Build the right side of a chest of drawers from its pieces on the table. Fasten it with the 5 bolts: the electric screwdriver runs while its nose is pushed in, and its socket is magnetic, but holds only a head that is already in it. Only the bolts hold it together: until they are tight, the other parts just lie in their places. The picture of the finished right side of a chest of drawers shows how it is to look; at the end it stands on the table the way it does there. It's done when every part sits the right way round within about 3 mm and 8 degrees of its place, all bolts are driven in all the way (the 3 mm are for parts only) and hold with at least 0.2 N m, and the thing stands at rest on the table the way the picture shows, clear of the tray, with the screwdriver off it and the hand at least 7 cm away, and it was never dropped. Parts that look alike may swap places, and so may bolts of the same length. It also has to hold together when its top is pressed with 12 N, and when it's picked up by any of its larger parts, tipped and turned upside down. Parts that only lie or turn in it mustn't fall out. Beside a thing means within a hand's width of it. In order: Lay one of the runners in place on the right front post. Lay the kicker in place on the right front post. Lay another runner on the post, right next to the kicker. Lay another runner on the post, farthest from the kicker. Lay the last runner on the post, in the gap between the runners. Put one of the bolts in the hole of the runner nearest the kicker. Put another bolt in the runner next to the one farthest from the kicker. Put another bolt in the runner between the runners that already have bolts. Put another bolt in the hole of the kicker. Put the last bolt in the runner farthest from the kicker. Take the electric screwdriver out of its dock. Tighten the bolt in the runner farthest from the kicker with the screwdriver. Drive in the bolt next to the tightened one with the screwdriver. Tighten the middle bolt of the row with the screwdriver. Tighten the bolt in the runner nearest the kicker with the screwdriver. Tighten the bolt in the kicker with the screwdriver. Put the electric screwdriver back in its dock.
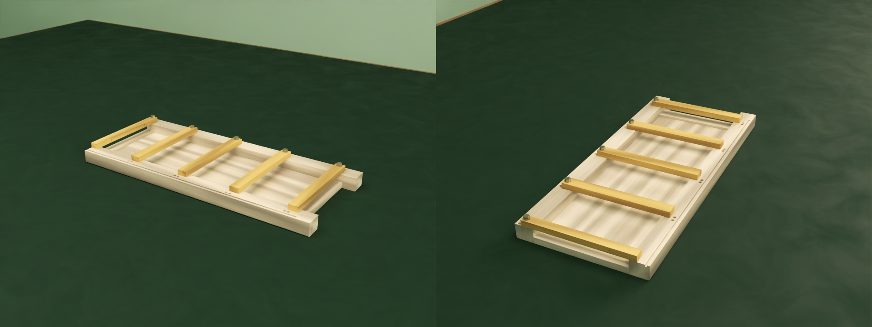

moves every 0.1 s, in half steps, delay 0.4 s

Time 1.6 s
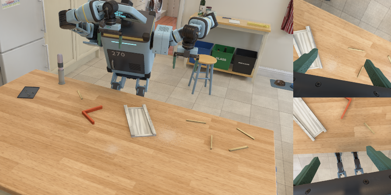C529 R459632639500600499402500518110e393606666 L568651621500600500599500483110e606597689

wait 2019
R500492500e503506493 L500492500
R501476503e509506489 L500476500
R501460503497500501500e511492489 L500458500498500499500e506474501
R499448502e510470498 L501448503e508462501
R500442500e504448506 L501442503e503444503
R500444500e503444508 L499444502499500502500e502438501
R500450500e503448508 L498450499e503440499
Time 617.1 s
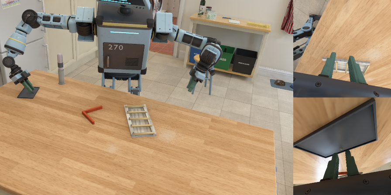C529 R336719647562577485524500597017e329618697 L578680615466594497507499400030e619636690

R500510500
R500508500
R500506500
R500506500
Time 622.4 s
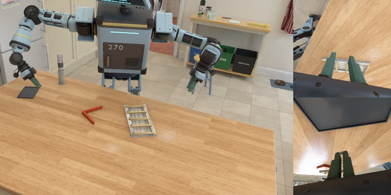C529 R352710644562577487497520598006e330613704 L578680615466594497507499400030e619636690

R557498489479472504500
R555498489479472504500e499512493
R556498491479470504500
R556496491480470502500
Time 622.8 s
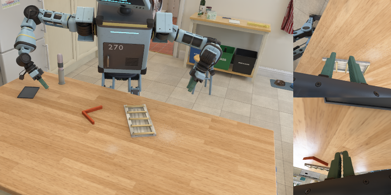C529 R364710642562578489473534590006e330613703 L578680615466594497507499400030e619636690

R556498491480470502500
R556500491479470504500
R557498489479470504500
R555498489480472502500
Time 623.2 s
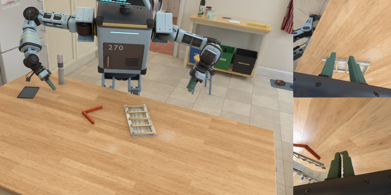C529 R377710640562578490453547575006e330615701 L578680615466594497507499400030e619637690

R557498489480472502500
R556498491479470504500
R556498491479470504500
R557498489480470502500
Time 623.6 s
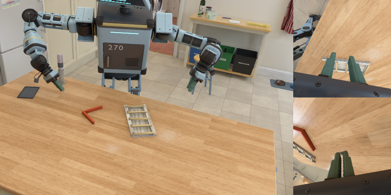C529 R391709637562578492435557551006e329618694 L578680615466594497507499400030e619636690

R557498489480470502500
R557498489480470502500
R557498489480470502500
R556498491480470502500
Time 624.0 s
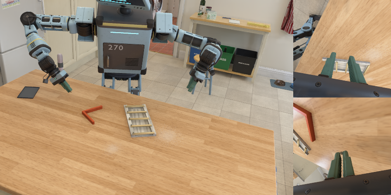C529 R402709636562578493426561528006e329621688 L578680615466594497507499400030e619636690

R554496490478472501500
R555496489478472501500
R557498489480470502500e517520444
R557498489480470500500
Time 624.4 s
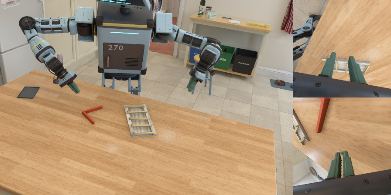C529 R414708633562578495422562500006e330626679 L578680615466594497507499400030e619636690

R555498489480470500500
R556500491480470502500
R556498491478470501500
R556496491478470500500
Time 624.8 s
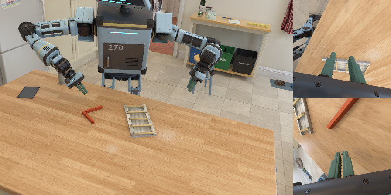C529 R427708631562578497424559473006e333631668 L578680615466594497507499400030e619636690

R557496489478470500500e534516445
R557498489478470500500
R555500489480472500500
R557498489480472500500
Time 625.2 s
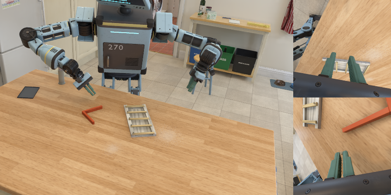C529 R439707629562578499433552447006e339636656 L578680615466594497507499400030e619636690

R557496489478470500500
R555498489478470500500
R557498489478470500500e548506453
R557498489478470500500
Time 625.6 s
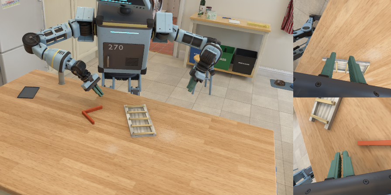C529 R452707627562578500448542425006e347640644 L578680615466594497507499400030e619636690

R557498489478470500500
R556500491479470498500
R556500491479470498500
R553506492481472498500e552498464
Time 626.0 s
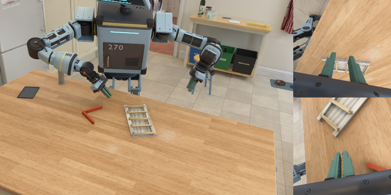C529 R465707624562578502468528410006e357643634 L578680615466594497507499400030e619636690

R549514493481476498500
R540520493486480498500
R528528495489484500500
R515530496494490499500
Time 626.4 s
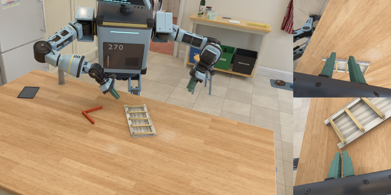C529 R477706622563578504490513401006e369644625 L578680615466594497507499400030e619636690

R507524499
R502518501498500499500
R499514502
R500508500
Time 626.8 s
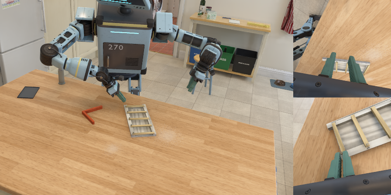C529 R486711621562578506507502400006e379645620 L578680615466594497507499400030e619636690

hold
hold
hold
hold
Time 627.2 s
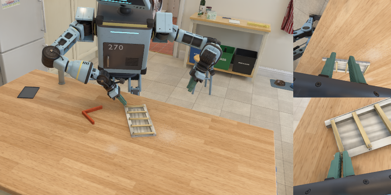C529 R487715621563578505508500400006e380648620 L578680615466594497507499400030e619636690

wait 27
R498502499
R498506499
R500508500
R500506500
R499504502
R499506502
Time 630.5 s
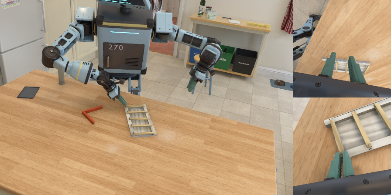C529 R487716620563578505508500400006e380648620 L578680615466594497507499400030e619636690

hold
R500504500
R500504500
hold
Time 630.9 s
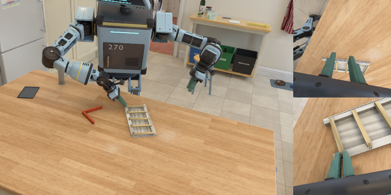C529 R487717621563578505508500400006e380649620 L578680615466594497507499400030e619636690

hold
hold
hold
hold
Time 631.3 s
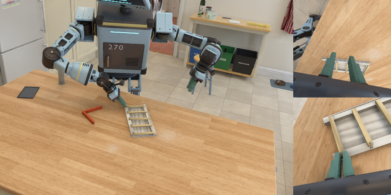C529 R487718621563578505508500400006e380649621 L578680615466594497507499400030e619636690

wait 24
R500500500500500500515
R500500500500500500512
hold
hold
hold
hold
hold
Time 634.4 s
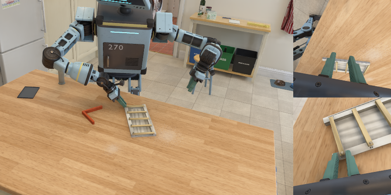C529 R487718621563578505508500400018e380649620 L578680615466594497507499400030e619636690

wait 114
R500490500
R500474500
R500458500
R500450500
R500454500
R502468501e499476493
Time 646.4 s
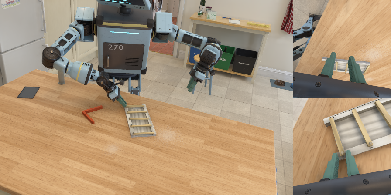C529 R487717621563578505508500400018e380649620 L578680615466594497507499400030e619636690

R502480501
hold
hold
hold
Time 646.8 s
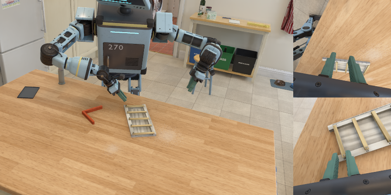C529 R487706621563578505508500400018e379643619 L578680615466594497507499400030e619636690

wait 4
B500503499
B500507497
B500511494
B501516492
B501520490
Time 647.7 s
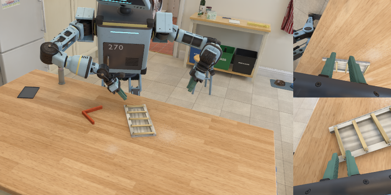C529 R487705621563578505508500400018e379642619 L578680615466594497507499400030e620636690

B501524488
B501527487
B501530485
B501533484
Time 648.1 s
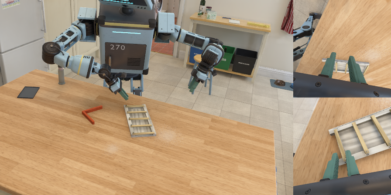C529 R490705621563578504506500400018e382642621 L581680613466594497505499400030e623636688

B501534483
B501536482
B502537482
B502537482
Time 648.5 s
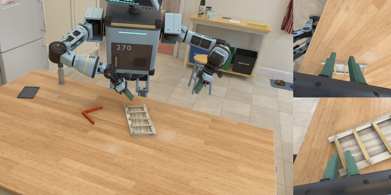C529 R498705621563578502502500400018e390642625 L589680610466594499501499400030e634636682

B501536482
B501535482
B501534483
B501532485
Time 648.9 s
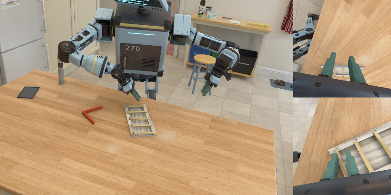C529 R509705620563578498497500400018e401642630 L599680604466594501496499400030e648636674

B501530486
B501527487
B501523488
B501519490
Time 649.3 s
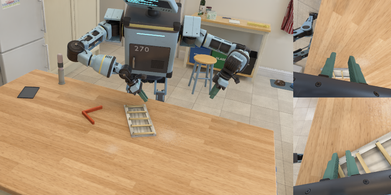C529 R520705619563578495492500400018e413642635 L609680598466594502490499400030e661636665

B501515492
B501511494
B500507497
hold
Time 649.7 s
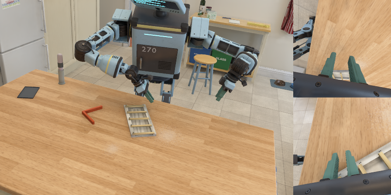C529 R528705618562578492487500401018e422642638 L616680593466594504486499401030e672636658

hold
hold
hold
hold
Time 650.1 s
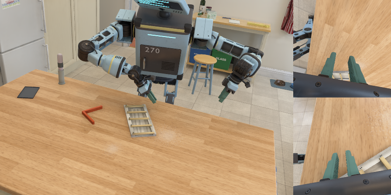C529 R532705617562578491486500401018e426642639 L619680591466594505484499401030e676636655

hold
hold
hold
hold
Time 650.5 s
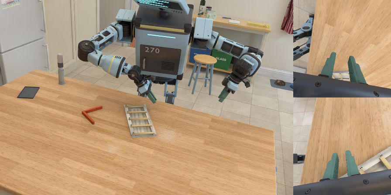C529 R532705617562578491486500401018e426642639 L619680591466594504484499401030e676636655

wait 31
R490496504500500500538
R471490512502502501500
R446482519505504504500
R425474527506506507500
R410470533506508507500
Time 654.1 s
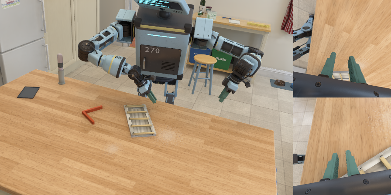C529 R532705617562578491486500401018e426642639 L619680591466594504484499401030e676636655

R403468535508508506500
R400466536508508508500e432454582
R402466536508508508500
R404468537508508508500
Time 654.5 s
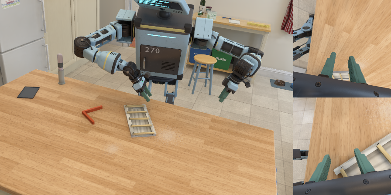C529 R521701621560580491483502402056e417638646 L619680591466594504484499401030e676636655

R404468537508508508500
R402468536508508508500
R402468536508508508500
R401468538508510508500
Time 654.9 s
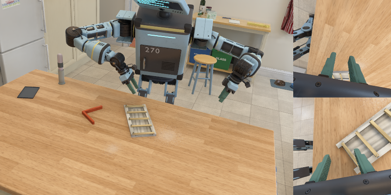C529 R499694629555583492476506403056e401629665 L619680591466594504484499401030e676636655

R401468538508510508500
R400468540508510508500
R398468539507510509500
R398468539507510509500e515504598
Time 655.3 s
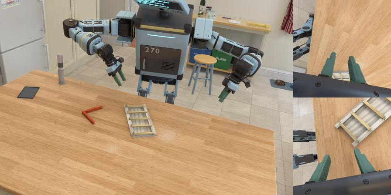C529 R477687637550586493469510405056e393624690 L619680591466594504484499401030e676636655

R398470539509512510500
R400470540509512510500
R400470542507512509500e523508568
R398472546508514512500
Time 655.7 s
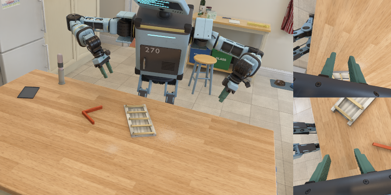C529 R456680646544589493461512409056e393622715 L619680591466594504484499401030e676636655

R398472546508514512500
R400474546508514512500
R402470547508516512500e519504536
R401472549509518515500
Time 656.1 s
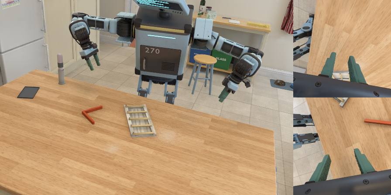C529 R434673655537593494452514413056e397624733 L619680591466594504484499401030e676636655

R401474549507518514500
R399474553506520516500e517480527
R402476556507522518500e519462528
R405478560507524518500
